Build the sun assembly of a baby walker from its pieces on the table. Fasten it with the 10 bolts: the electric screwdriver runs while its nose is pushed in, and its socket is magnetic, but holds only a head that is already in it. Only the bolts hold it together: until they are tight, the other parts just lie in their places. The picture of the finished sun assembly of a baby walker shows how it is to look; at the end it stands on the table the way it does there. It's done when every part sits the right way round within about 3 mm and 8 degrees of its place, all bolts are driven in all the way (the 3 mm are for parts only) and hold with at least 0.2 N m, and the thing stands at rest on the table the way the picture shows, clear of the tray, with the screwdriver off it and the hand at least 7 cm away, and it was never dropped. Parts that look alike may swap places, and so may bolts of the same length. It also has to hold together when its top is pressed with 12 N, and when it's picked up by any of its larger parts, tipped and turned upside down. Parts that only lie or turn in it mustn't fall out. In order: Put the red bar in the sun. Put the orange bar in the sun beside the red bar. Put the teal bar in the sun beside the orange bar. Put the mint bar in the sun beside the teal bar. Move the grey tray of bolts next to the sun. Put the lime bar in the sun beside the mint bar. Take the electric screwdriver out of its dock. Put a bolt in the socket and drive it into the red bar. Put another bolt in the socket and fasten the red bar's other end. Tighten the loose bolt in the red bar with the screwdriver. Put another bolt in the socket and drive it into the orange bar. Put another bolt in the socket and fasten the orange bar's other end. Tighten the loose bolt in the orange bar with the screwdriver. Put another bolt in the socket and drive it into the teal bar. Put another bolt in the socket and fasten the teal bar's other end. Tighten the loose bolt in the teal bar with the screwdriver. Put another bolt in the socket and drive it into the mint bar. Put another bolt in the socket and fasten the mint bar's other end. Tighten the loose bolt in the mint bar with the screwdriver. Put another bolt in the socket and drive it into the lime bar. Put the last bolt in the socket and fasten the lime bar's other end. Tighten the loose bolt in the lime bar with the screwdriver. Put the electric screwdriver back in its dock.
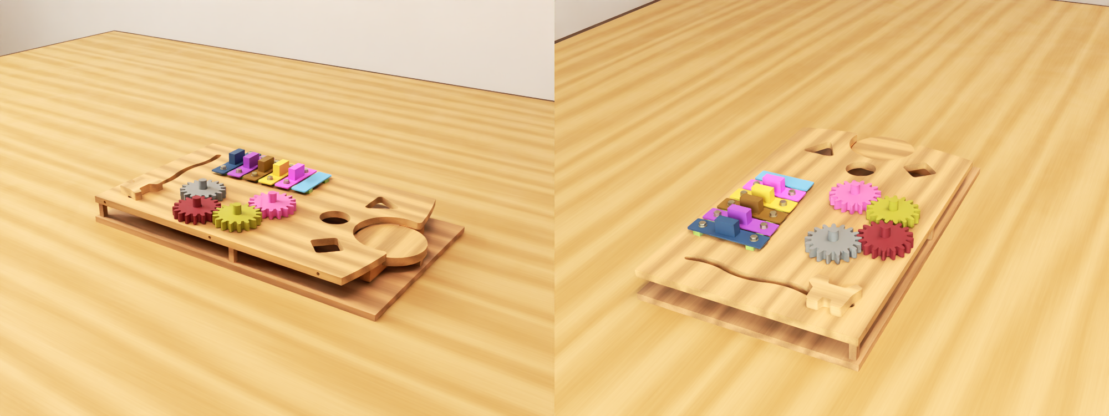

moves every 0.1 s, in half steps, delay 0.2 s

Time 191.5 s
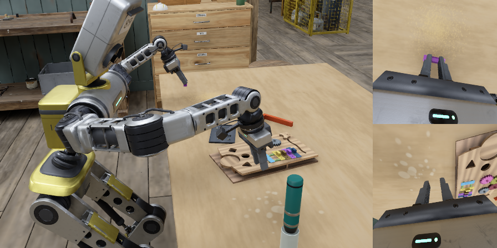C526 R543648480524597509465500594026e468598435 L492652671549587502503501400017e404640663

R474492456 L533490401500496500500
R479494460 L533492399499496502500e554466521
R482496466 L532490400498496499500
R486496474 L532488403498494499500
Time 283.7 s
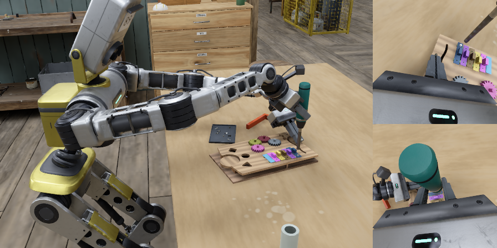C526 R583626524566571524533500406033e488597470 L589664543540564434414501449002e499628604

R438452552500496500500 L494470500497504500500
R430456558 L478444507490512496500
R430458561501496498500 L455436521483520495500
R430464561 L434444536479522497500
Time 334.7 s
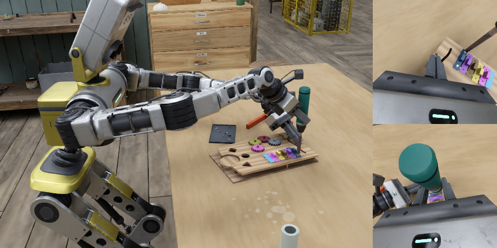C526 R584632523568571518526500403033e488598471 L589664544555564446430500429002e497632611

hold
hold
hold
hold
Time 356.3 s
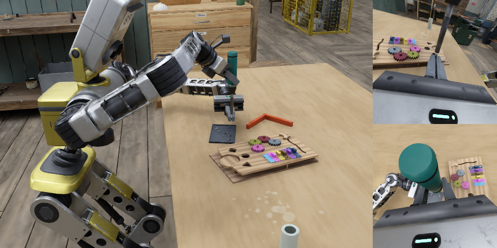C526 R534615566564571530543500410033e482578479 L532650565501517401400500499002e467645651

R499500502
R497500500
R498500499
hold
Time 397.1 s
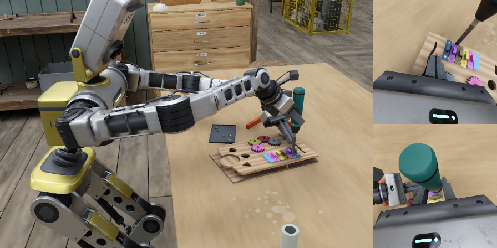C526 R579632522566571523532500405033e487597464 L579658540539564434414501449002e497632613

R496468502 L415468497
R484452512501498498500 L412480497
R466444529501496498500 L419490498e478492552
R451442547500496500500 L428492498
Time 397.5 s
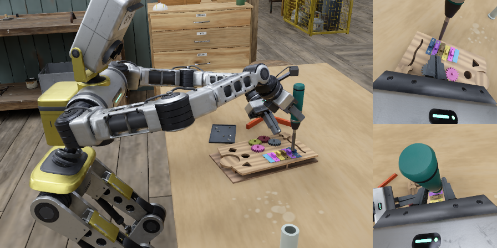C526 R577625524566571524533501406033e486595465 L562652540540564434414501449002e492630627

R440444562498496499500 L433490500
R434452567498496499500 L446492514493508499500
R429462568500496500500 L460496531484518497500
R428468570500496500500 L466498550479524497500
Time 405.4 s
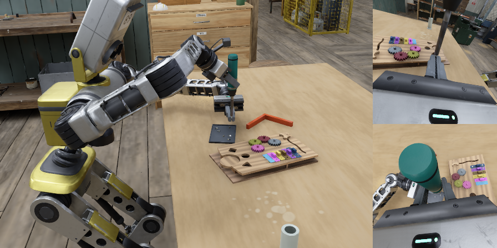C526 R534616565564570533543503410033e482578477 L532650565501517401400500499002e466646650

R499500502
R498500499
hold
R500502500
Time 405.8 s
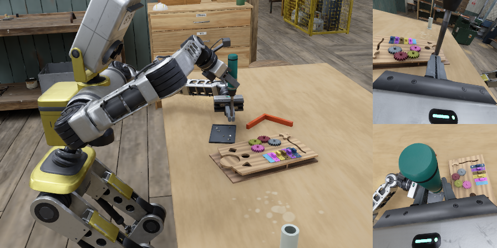C526 R534616565564570533543503410033e482578477 L532650565501517401400500499002e466646650

hold
R499504502
R499508502
R499512502
R499514502
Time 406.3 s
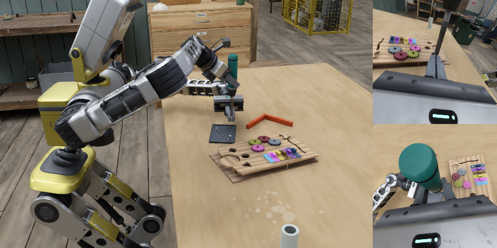C526 R534617565564569533543503410033e482578477 L532650565501517402400500499002e466646650

R499514502
hold
R500506500
R500500500
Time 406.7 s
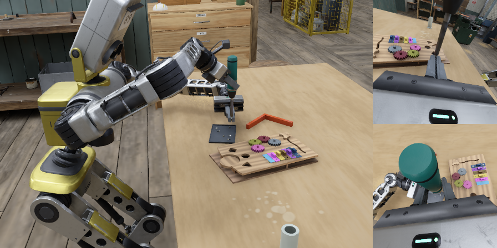C526 R534618565564569533543503410033e482579477 L532651565501518402400500499002e466646650

R500496500
R500496500
R500496500
hold
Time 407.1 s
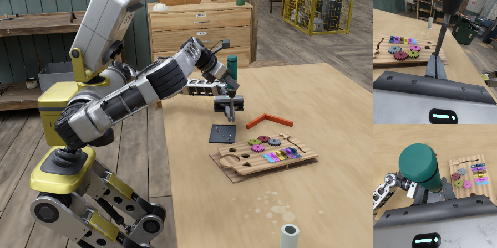C526 R534617565564569533543503410033e482579477 L532650565501517402400500499001e466646650

hold
hold
hold
hold
hold
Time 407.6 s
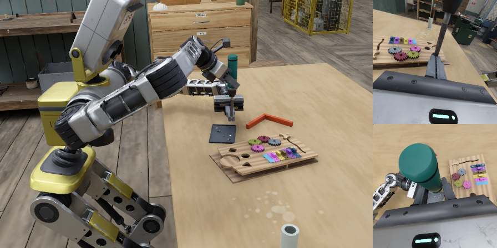C526 R534617565564569533543503410033e482579477 L532650565501517401400500499001e466646650

hold
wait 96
L500500500500500500514
hold
hold
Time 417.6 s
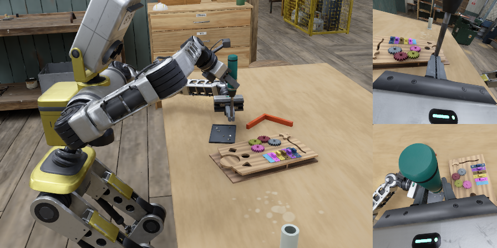C526 R534617565564569533543503410033e482579477 L532650565501517401400500499001e466646650

R500496500
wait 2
R500496500
R500488500
R500478497 L500500503
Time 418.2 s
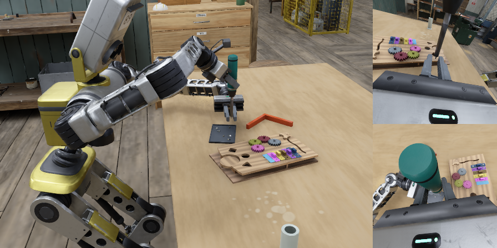C526 R534617565564570533543504410033e482579477 L532650565501517401400500499015e466646650

R505470494500502500500 L500496516503500500500
R516466485500504500500 L499496526508500499500
R528472474498506499500 L500500521518500500500
R541482462498508499500 L498508511531500501500
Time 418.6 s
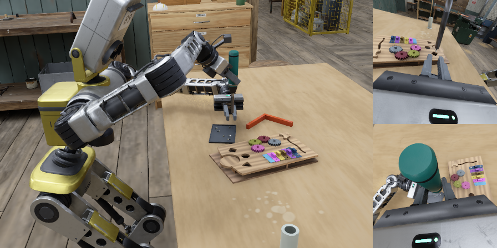C526 R536611564564570532542504409033e481577477 L532649568501520402400500499015e466645652

R548496457500506500500 L496512507537500500500
R552506455500504500500 L493512508537500500500
R554510457498506499500 L495514509534500501500
R553512458498506499500 L493514508534500501500
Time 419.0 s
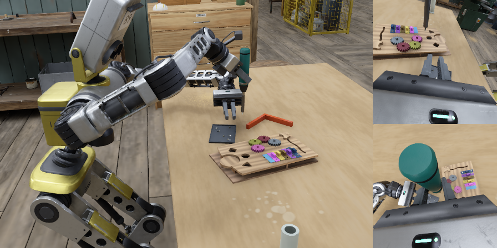C526 R546610555565570529537503407033e481579473 L531652570501544410400500499015e468638653

R553516461500504500500 L493516508537500500500
R553516458500504500500 L492518506537500500494
R553520458498504499500 L490518505537500500500
R553522461498504499500 L490516505537500500500
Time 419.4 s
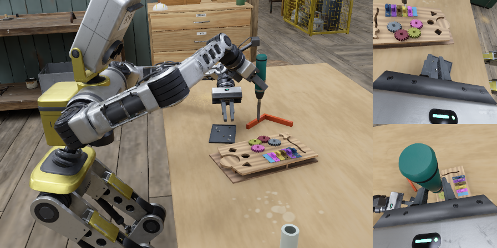C526 R558614546566570525534502406033e483584471 L530655572501566425400500499010e471633653

R550524461500506500500 L492516506535500499500
R544526464500506500500 L491518508534500501500
R539526470498504499500 L489518506536500502500
R531526477498504499500 L492518506537500500500
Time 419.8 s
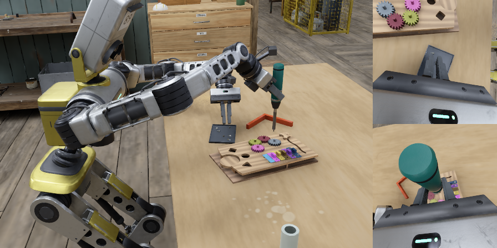C526 R569620537567571523530502405033e485589470 L528659573501584445400500498008e475629650

R523526483498504499500 L492516506535500499500
R515528486498504499500 L492516506535500499500
R508528491500504500500 L493514508537500500500
R504526495 L496514507537500500500
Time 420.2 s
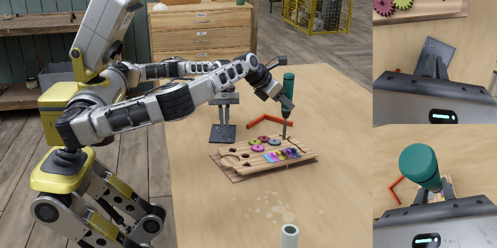C526 R575626533568571520527500404033e487593471 L526663574501595470400500498008e481626645

R501516498 L498512509537500500500
R500508500 L499512507531500501500
R498504499 L499512504518500500500
R499504502 L499514502
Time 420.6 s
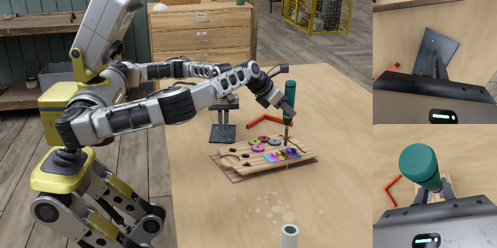C526 R576631532568571519526501404033e487595471 L526666576500600496400500498008e487624638

L497512500
R499500502 L498508499
L500504500
R498500499 L500504500
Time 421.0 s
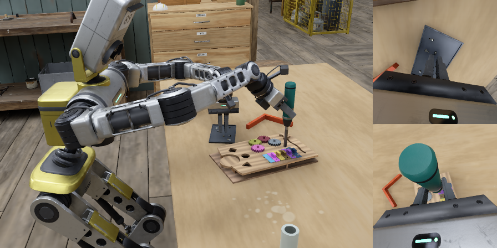C526 R576631533568571519526501404033e488595471 L525668576500600499400500498008e487625637

hold
R500498500
hold
hold
hold
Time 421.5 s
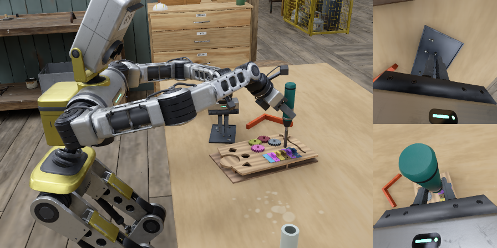C526 R576632533568571519526501404033e488595471 L525669576500600499400500498008e487625637

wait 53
R498498499 L502502501
R498500499 L500508503501498498500
R498502499 L499512502
R500502500 L499510502
R500502500 L500508500
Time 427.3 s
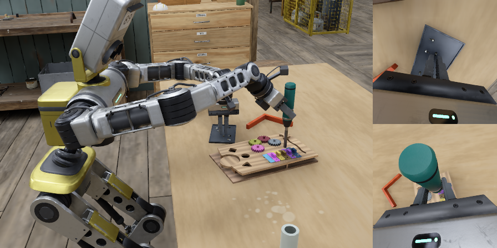C526 R575632532568571519526501404033e487595470 L525671577501600500400501497008e487625638

L500506500
L500504500
R500498500 L500502500
L500502500
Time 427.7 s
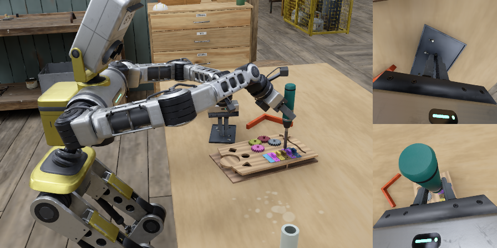C526 R576633532568571519526501404033e488596470 L525672577501600500400501497008e487626638

R497498500
R497500500 L500502500
R500500500 L500502500500500500492
L500500500
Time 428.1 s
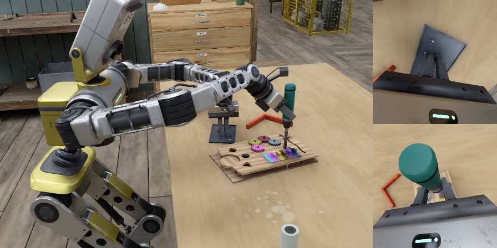C526 R575633532568571519526500404033e488596470 L525672577501600500400501497008e487626638

R500500500
R500502500
hold
hold
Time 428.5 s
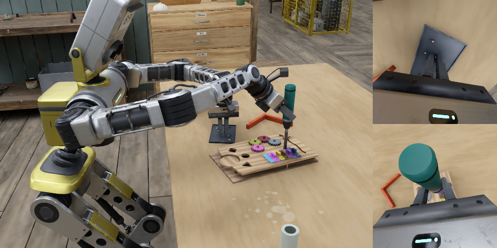C526 R576634532568571519526501404033e488596470 L526672577501600500400501497002e487626638

hold
R497498500
hold
R498498499
R500498497
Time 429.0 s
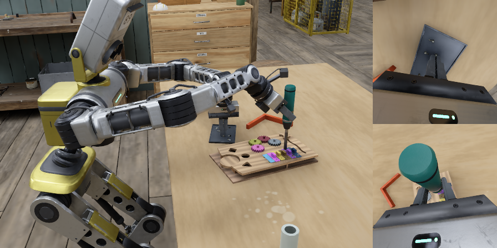C526 R576634532568570519526500404033e488596470 L526672577501600500400501497002e487626638

hold
R500500500
R499500502
hold
R497500500499500502500
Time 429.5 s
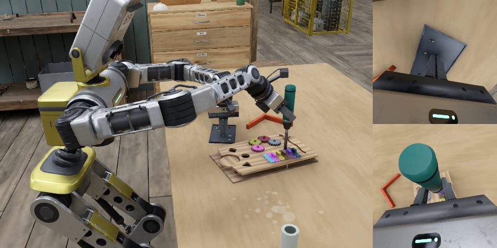C526 R576634532568570519526501404033e488596470 L526672577501600500400501497002e487626638

R497500497
R500500497
R501500498
R502500501
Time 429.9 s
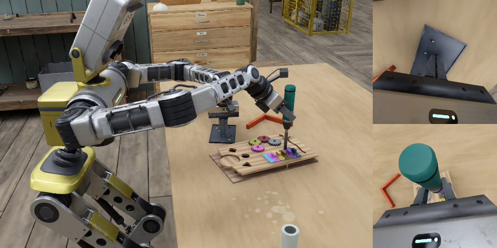C526 R575634532568570519526501404033e488596470 L526672577501600500400501497002e487626638

R497500503
hold
R498500499
hold
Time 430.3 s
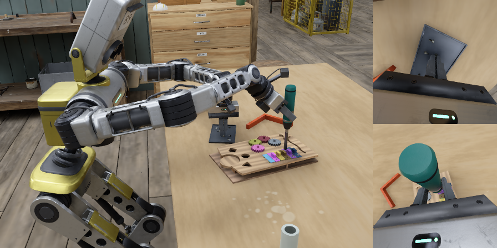C526 R576634532568571519526500404033e488596470 L525672577501600500400501497002e487626638

hold
hold
hold
hold
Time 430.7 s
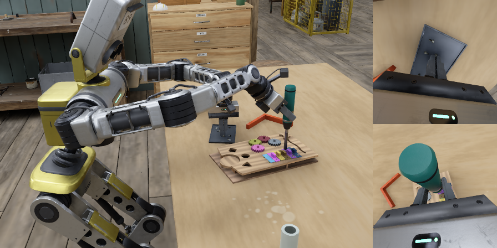C526 R576634532568571519526501404033e488596470 L525672577501600500400501497002e487626638

hold
hold
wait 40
R497504500 L498490499
R497506500 L501480498
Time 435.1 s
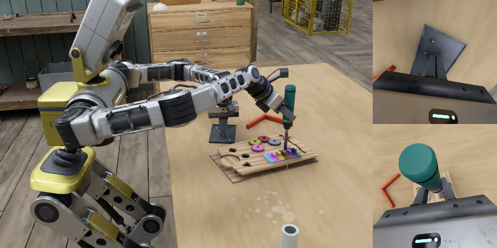C526 R576634532568571519526501404033e488596470 L525672577501600500400501497002e487626638

R500510500 L513472498496496499500e502482501
R500510500 L525470498491494495500
R500510500 L539468495488492492500
L550466491485490492500
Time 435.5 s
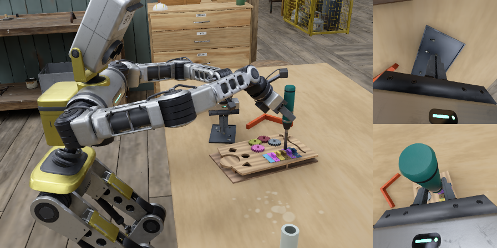C526 R576634532568570519526500404033e488596470 L528666576503600497400503495002e487623638

R500510500 L560466486485490492500
R498510499 L565468483484490491500
L567472479483490493500
R500512500 L566472476483490493500
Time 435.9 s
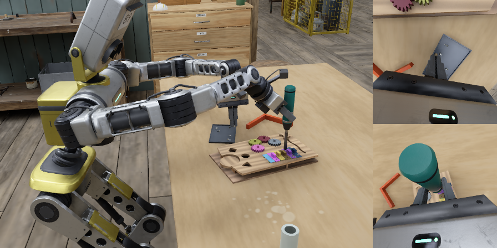C526 R576634532568570519526500404033e488596470 L539660574508599487401507488002e490621635

L565476472484490491500
L563480467484490491500
L564484466483490493500
L566486464483490493500
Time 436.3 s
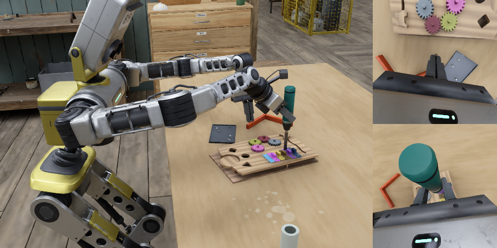C526 R575635532569570519526501404033e488596470 L553654568515596475403510479002e494620628

L565488462483490493500
L564490460481490494500
L562494459480490493500
L561498458480490493500
